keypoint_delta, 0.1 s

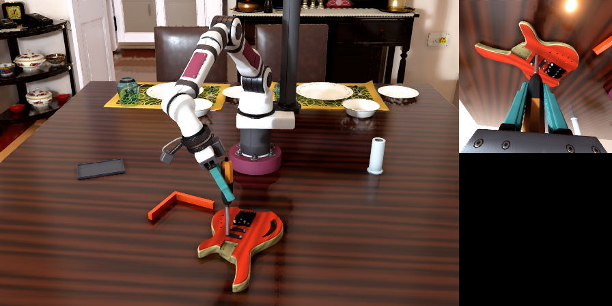R -8 560 983, 43 90 5, -12 0 99, 27. Camera 1467, 0 42 91, 100 1 0

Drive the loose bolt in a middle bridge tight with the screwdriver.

R501505500498500510500500490
